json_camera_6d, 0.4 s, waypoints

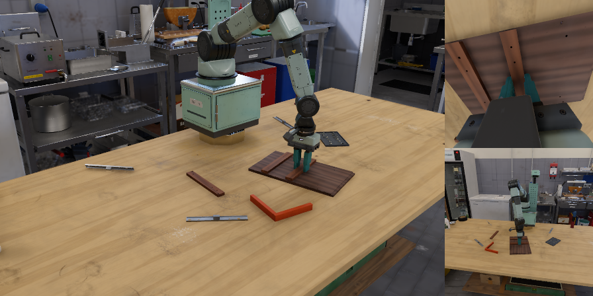R 271 63 1428, 0 92 40, 81 24 -54, 25. Camera 647, 0 -92 -40
{"arm": {"position": [0.271, 0.063, 1.428], "rotation": [0.587, -0.319, 0.744, 0.809, 0.236, -0.538], "gripper": 0.025}}

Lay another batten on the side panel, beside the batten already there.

{"arm": {"position": [0.271, 0.064, 1.428], "rotation": [0.587, -0.319, 0.744, 0.810, 0.236, -0.538], "gripper": 0.042}}
